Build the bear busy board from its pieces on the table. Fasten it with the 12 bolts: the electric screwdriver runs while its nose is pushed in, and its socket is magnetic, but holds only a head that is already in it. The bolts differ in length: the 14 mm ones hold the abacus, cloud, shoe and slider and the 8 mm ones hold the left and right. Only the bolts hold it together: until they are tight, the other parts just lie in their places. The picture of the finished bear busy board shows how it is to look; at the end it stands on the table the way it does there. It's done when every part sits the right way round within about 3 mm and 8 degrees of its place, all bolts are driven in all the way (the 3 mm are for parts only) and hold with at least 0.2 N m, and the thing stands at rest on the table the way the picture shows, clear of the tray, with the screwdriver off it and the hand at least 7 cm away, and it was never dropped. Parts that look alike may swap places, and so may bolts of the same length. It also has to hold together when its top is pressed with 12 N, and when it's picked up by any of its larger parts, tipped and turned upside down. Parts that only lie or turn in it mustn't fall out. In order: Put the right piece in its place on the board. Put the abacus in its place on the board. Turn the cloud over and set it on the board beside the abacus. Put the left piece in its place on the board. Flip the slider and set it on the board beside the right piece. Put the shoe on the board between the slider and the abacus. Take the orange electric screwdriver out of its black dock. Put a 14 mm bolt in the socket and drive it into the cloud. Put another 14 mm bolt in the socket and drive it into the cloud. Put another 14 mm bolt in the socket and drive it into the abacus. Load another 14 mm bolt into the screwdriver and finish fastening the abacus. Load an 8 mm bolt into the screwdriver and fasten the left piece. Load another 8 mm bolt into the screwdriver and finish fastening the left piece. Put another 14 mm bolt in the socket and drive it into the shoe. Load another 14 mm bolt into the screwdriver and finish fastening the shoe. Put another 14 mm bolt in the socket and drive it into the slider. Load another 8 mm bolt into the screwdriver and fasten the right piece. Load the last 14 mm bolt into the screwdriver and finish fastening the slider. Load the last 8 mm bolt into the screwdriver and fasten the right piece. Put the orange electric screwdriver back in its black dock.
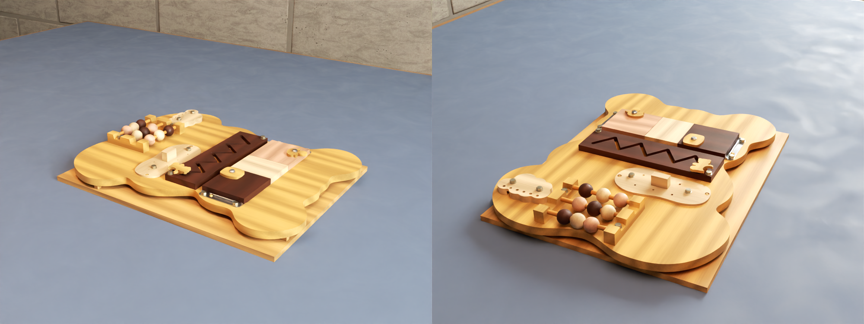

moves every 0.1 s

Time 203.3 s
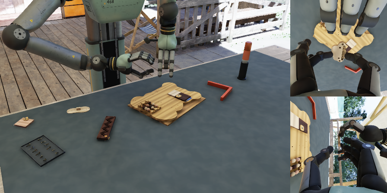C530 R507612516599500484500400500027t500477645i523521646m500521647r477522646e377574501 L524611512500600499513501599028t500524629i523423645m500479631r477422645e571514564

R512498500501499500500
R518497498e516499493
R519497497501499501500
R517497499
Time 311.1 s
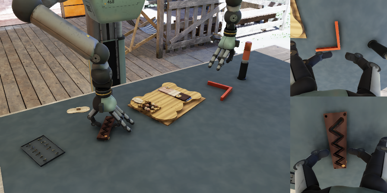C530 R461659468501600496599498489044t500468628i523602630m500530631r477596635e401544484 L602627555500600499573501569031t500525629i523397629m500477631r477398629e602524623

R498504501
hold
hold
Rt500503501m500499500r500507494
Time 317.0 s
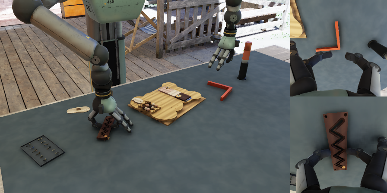C530 R461660468501600496599498489036t500472629i523597633m500526630r477597633e401545484 L601627555500600499573501569031t500525629i523397629m500477631r477398629e602524623

Rr500498502
Ri500499501
Ri500501499
Ri500502498r500499501
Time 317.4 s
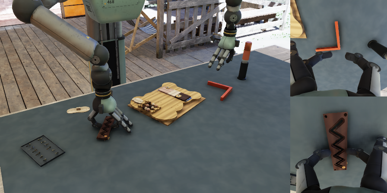C530 R461660468501600496599498489036t500472629i523596635m500526630r477596635e401545484 L601627555500600499573501569031t500525629i523397629m500477631r477398629e602524623

Rr500501499
Rr500502498
hold
hold
hold
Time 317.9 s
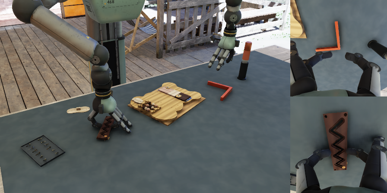C530 R461660468501600496599498489036t500472629i523594636m500526630r477594637e401545484 L601627555500600499573501569031t500525629i523397629m500477631r477398629e602524623

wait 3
Rm500496499
Rt500501500i500502499m500498500r500502499
Rt500499500i500501500m500501500r500501500
hold
Rt500499500m500501500
Rt500499500m500501500
Rt500497500m500503500
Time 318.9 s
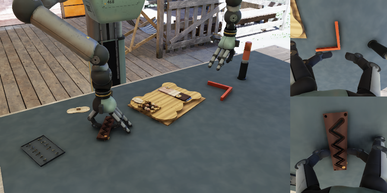C530 R461660468501600496599498489039t500471629i523594637m500528630r477593637e401545484 L601627555500600499573501569031t500525629i523397629m500477631r477398629e602524623

Rt500497500
Rm500502500
Rt500499500
hold
R499500501
R499501501
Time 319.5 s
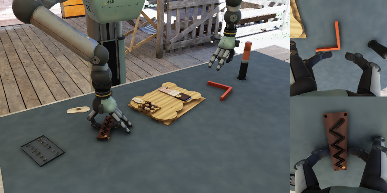C530 R461660468501600496599498489044t500468628i523594637m500530630r477593637e401545484 L601627555500600499573501569031t500525629i523397629m500477631r477398629e602524623

hold
hold
hold
Rt500504501i500509493m500498501r500509492
Rt500506501m500496501
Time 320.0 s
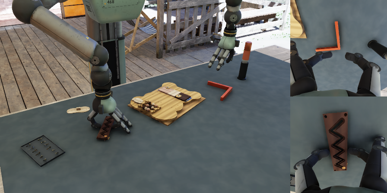C530 R461660468502600496599498489043t500469629i523595636m500530630r477594637e401545484 L601627555500600499573501569031t500525629i523397629m500477631r477398629e602524623

R499500500t500506500
Rt500502500m500499500
Rt500503498i500502498m500493497r500505496
Rt500507496i500498501m500485493r500502499
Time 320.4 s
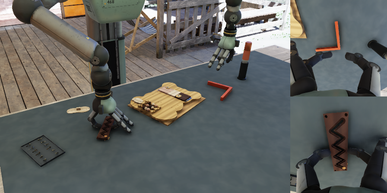C530 R461660468501600496599498489038t500472629i523600631m500528630r477599633e401545484 L601627555500600499573501569031t500525629i523397629m500477631r477398629e602524623

Rt500512494i500495504m500479489r500498502
Ri500493505m500480491r500494505
Rt500513495i500495504m500481493r500494505
Ri500496503m500483495r500493505
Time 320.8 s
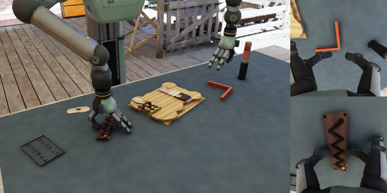C530 R461660468501600496599498489034t500472629i523593637m500524628r477594637e401545484 L601627555500600499573501569031t500525629i523397629m500477631r477398629e602524623

Ri500496503
Rt500514493
Rr500496502
Rr500495503
Rr500495503
Rr500494504
Rm500485495
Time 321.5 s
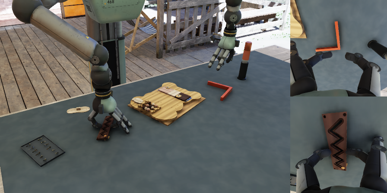C530 R461660468502600496599498489034t500472630i523592638m500524628r477589640e401545484 L601627555500600499573501569031t500525629i523397629m500477631r477398629e602524623

Ri500497502r500495503
Rr500497502
Rt500514492r500498501
Rr500497501
Rr500498501
Rr500496503
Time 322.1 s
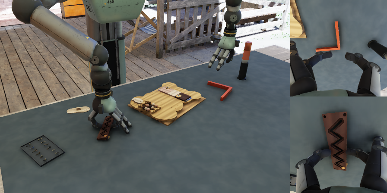C530 R461660468502600496599498489034t500472629i523592638m500524628r477589640e400545484 L601627555500600499573501569031t500525629i523397629m500477631r477398629e602524623

Rr500493504
Rm500485496r500496503
Rr500499500
Ri500497502r500498501
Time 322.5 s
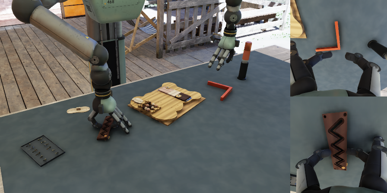C530 R461660468502600496599497489034t500473629i523591638m500525629r477588641e400545484 L601627555500600499573501569031t500525629i523397629m500477631r477398629e602524623

Rr500500499
Rm500483494
Ri500497502
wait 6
Lt500501502i500501501m500499501r500501501
Lt500509509i500506505m500490508r500506505
Rt500514492m500484495 Lt500527517i500516512m500473516r500516512
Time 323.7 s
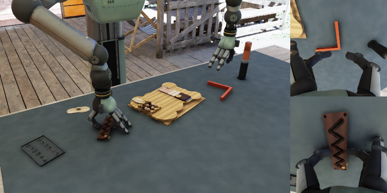C530 R461660468503600495599497489035t500473629i523591639m500525629r477587641e400545484 L602627555500600499573501569040t500529634i523400631m500472636r477400631e602524623

Lt500540516i500524515m500458515r500524515
Lt500541508i500523513m500463508r500523513
Lt500529501
Rm500483494 Lt500516498m500490499
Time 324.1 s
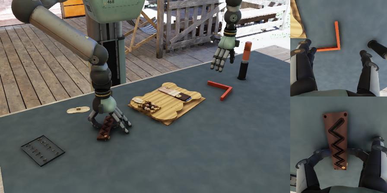C530 R461660468503600495599497490035t500473629i523591639m500525630r477587641e400545484 L601627555500600499573501569123t500572646i523424646m500431648r477424646e602524623

Lm500494499
Lt500502499
hold
Lm500499500
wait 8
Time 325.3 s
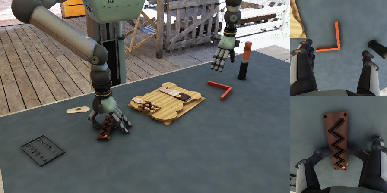C530 R461660468503600495599497490035t500473629i523591639m500525630r477587641e400545484 L601627555500600499573501569126t500576645i523425646m500426647r477425646e602524623

R498501501 L496498500498499501500t500497500i500503500m500503500r500503500
R497499501 L488496499492497503500t500494500i500507500m500506500r500506500
R497496501 L478493499484495506500t500491500i500510500m500509500r500509500
R498492502 L469491499478493509500t500490500i500510500m500510500r500510500
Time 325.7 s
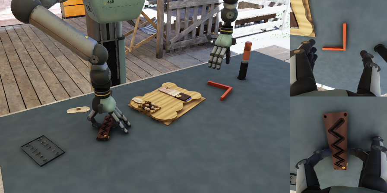C530 R461659467502600496599498490035t500473629i523589640m500525630r477585642e400544484 L595625554493598483568517571117t500569645i523434647m500434647r477433647e602526633

R500486502i500498501 L462490499473492511500t500490500i500510500m500510500r500511500
R501478501 L459489498471491513500t500492500i500511500m500511500r500511500
R502472501i500498501 L460489498472492514500t500494500i500511500m500510500r500511500
R507470505500501501500i500497502m500483495 L460490498472492515500t500494500i500512500m500510500r500511500
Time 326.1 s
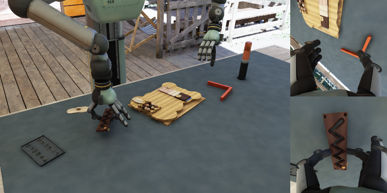C530 R461649468501600496599498489035t500473629i523587641m500525630r477584643e398540484 L577620552480580444552557564096t500560646i523447647m500446647r477446647e596537661

R514470510501502501500i500497502e510484498 L459491497471493517500t500494499i500512500m500511499r500512500e477511544
R525473517501502500500 L460491498471494518500t500493499i500512500m500511499r500512500e484501528
R533477521501503500500i500499500m500483494 L462491498472494518500t500492499i500512500m500511500r500512500
R537481525501504500500i500500499 L463492498472495518500t500491500i500512500m500511500r500512500
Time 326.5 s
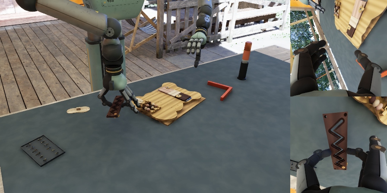C530 R474638476501600497599499485035t500473629i523584643m500525631r477584643e405534483 L560616550470544415526589537076t500552645i523461647m500459646r477460647e589540675

R536483525500504500500i500500499 L464493497473497517500t500490500i500512500m500511500r500512500e517510471
R537481527500503500500i500497501e534492501 L464495496475498516500t500489500i500512500m500512500r500512500e521522455
R538478528501504500500i500495503e537487502 L466495492478498514500t500490500i500512500m500512500r500512500e518535451
R538478528501504500500i500494503e541480505 L469495486483499512500t500490500i500505500m500511500r500505500
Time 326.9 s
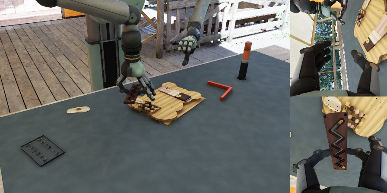C530 R491629487501600497598499479035t500473629i523581644m500525631r477584643e420531483 L547612547467509406506600508052t500541645i523474647m500472647r477474647e596547661

R540479528501504499500e544474509 L473497481488499509500t500489500i500505500m500505500r500505500e506537462
R541481526501504500500i500498501e544477512 L483499479t500488500i500503500m500504500r500503500
R543480526501504500500i500499500 L491498481t500488500
R542482528501503499500e542486517 L495498489499500500500t500499500i500501500m500501500
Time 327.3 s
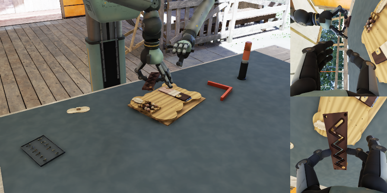C530 R510621499501600499596499473035t500473629i523578645m500525631r477584643e440522488 L541612539467500406500600500035t500529645i523478647m500477646r477477647e598557649

R539484528501503499500e540483520 L497499496t500498499i500502499m500503499r500503499
R537483527500504499500 Lt500499499
R533483525500504500500 Li500502500m500502500
R526485519501503500500 Lr500501500
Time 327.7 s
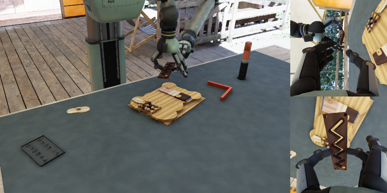C530 R526614510501600499595499468035t500473629i523577645m500525631r477584643e456517496 L540611539467499406499600500032t500529644i523479646m500479646r477480646e598558648

R518489513501502499500
R508495507 Lt500499500
R501498502
hold
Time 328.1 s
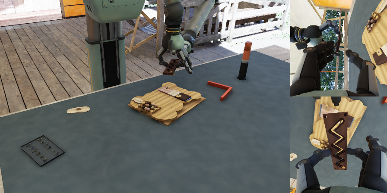C530 R530612512502600500594498467035t500473629i523577645m500525631r477584643e460516499 L540612539467500406499600500031t500528644i523480646m500479646r477480646e598558648

hold
L499499501
hold
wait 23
L498499498500500499500t500497500i500501500m500502500r500501500
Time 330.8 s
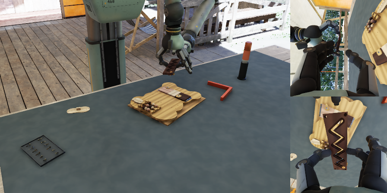C530 R530612512502600500594498467035t500473629i523577645m500525631r477584643e460516499 L540612539467500406500600500031t500528644i523480646m500479646r477480646e598558648

L495499492500500497500t500493498i500503499m500504499r500503499
L492498486500500495500t500491498i500504499m500505499r500504499
L491497483499500494500m500503499
L491497483499500493500t500501502i500496501m500496501r500496501
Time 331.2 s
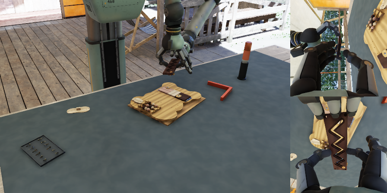C530 R530612512502600500594498467035t500473629i523577645m500525631r477584643e460516499 L537611532467501406507600499019t500520643i523483646m500483645r477483645e598560644

Rm500483493 L491497484500500494500
L493497486500499495500
L494499489
L496500493500500499500
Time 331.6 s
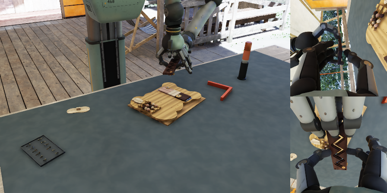C530 R530612512502600500594498467035t500473629i523577645m500525631r477584643e460516499 L535611526468503405513599499028t500524645i523478647m500479647r477478646e598562639

L497500497
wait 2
Lt500497500i500503500m500502500r500502500
L499499500t500495500i500505500m500505500r500504500
Lt500495500i500505500r500505500
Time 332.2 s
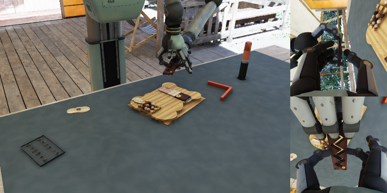C530 R530612512502600500594498467035t500473629i523577645m500525631r477584643e460516499 L535611526467503405513599499025t500522645i523480647m500480647r477480646e598563638

Lt500495500i500505500m500505500r500505500
Lt500495500i500505500m500505500r500505500
Lt500495500i500505500m500505500r500505500
Lt500495500i500505500m500505500r500505500
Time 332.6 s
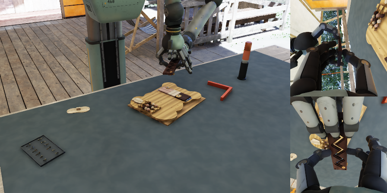C530 R530612512502600500594498467035t500473629i523577645m500525631r477584643e460516499 L535611526467503405513599499013t500517645i523486647m500486647r477485646e598563638

Lt500495500i500505500m500505500r500505500
Lt500495500i500505500m500505500r500505500
Lt500495500i500506500m500505500r500505500
Lt500500499i500506500m500506500r500505500
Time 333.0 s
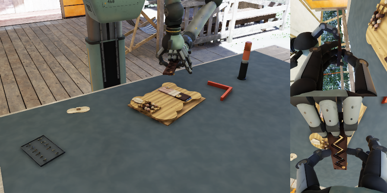C530 R530612512502600500594498467035t500473629i523577645m500525630r477584643e460516499 L535611526467503405513599499005t500513646i523491647m500491647r477491647e598563638

Lt500500499i500501499m500500499r500502500
Lt500494497i500503498m500502498r500501499
Lt500487495i500504498m500503498r500502498
Lt500484493i500506497m500506497r500505497
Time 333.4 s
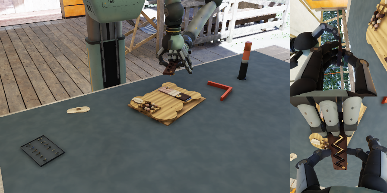C530 R530612512502600500594498467035t500473629i523577645m500525630r477584643e460516499 L535611526467503405513599499004t500513645i523492647m500492646r477492646e598563638

Rm500483494 Lt500485494i500507497m500507498
Lr500506498
hold
Lm500507497
Lt500487494
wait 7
Rt500512494m500485495 Lr500506497
Rt500505497m500493498r500502499
Rt500499500m500499500r500501500
Rm500501500
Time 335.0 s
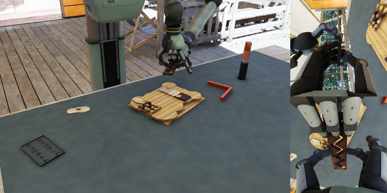C530 R530612512502600500594498467036t500472629i523577645m500526631r477584643e460516499 L535611526467503405513599499002t500511645i523492647m500492647r477492646e598563638

Rt500499500
Rt500499500m500501500r500499500
Rt500497500i500505498m500502500r500503498
Rt500494500i500509495m500506500r500507496
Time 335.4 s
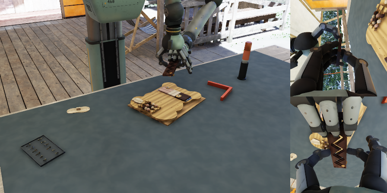C530 R530612512502600500594498467039t500471629i523578645m500527631r477584643e460516499 L535611526467503406513599499002t500511645i523492647m500491647r477491646e598563638

Rt500495500i500516491m500506500r500513492
Ri500516490m500504500r500511492
Ri500515490m500501500r500511491 Lt500488495
R499498500 Lr500507497
